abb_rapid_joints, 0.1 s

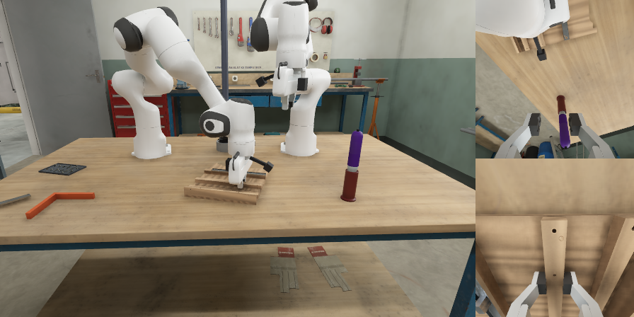R joints 14 41 30 118 -38 31 -182, 461 53 785, 0 1 -100, 96 -29 0, 18. L joints -22 -21 42 141 17 56 -112, 474 198 1055, 0 0 -100, -87 50 0, 35. Camera 1343 5 1186, -94 4 -33, 4 100 0
T_ROB_R: MoveAbsJ [13.9,40.9,29.8,117.6,-38.1,31.1,-181.8], vmax, fine, tool0;
T_ROB_R: g_MoveTo 17.9;
T_ROB_L: MoveAbsJ [-22.5,-20.6,42.2,140.7,16.9,55.7,-111.8], vmax, fine, tool0;
T_ROB_L: g_MoveTo 34.7;

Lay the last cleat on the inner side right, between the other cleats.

T_ROB_R: MoveAbsJ [14.1,41.3,29.5,117.4,-38.4,30.9,-181.6], vmax, fine, tool0;
T_ROB_R: g_MoveTo 0.0;
